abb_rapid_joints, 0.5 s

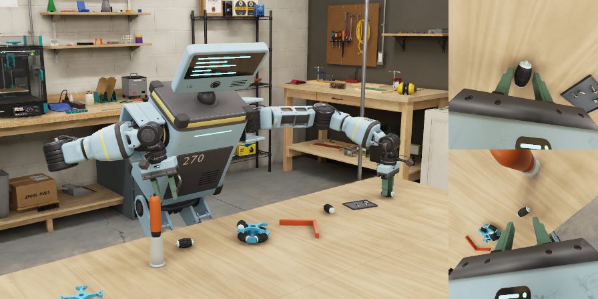R joints 93 82 -47 133 -84 90 93, 392 -337 182, 16 16 -97, -67 -71 -23, 39. L joints 124 74 -114 61 -81 73 -3, 472 675 25, -1 4 -100, 19 -98 -4, 40. Torso joints 352. Base. Camera 1825 -1174 707, -78 58 -22, 60 80 -1
T_ROB_R: MoveAbsJ [92.8,81.9,-47.2,132.6,-84.1,90.4,93.3], vmax, fine, tool0;
T_ROB_R: g_MoveTo 38.6;
T_ROB_L: MoveAbsJ [124.2,73.5,-113.6,60.7,-81.5,72.8,-2.7], vmax, fine, tool0;
T_ROB_L: g_MoveTo 40.4;
Set_torso [352.2];
Set_base [0.0,0.0,0.0];

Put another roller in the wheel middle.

T_ROB_R: MoveAbsJ [92.8,82.0,-47.2,132.7,-84.2,90.4,93.3], vmax, fine, tool0;
T_ROB_L: MoveAbsJ [116.7,69.6,-108.0,42.5,-61.6,78.7,-21.0], vmax, fine, tool0;
